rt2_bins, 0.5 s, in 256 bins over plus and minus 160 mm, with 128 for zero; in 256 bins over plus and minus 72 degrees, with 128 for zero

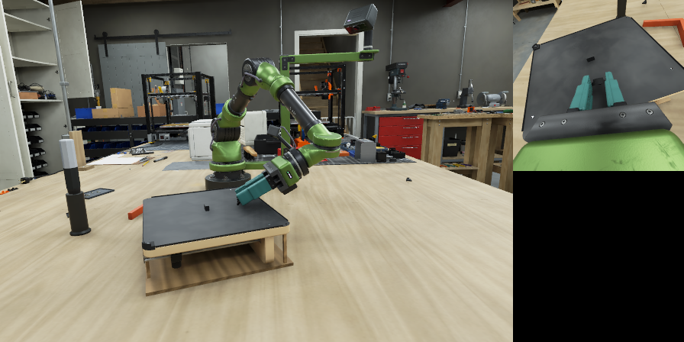R 460 91 104, 15 -87 -47, -99 -17 0, 27. Camera 1141 149 301, -98 -4 -20, -3 100 -3

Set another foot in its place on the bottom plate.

0 127 131 125 137 129 128 153
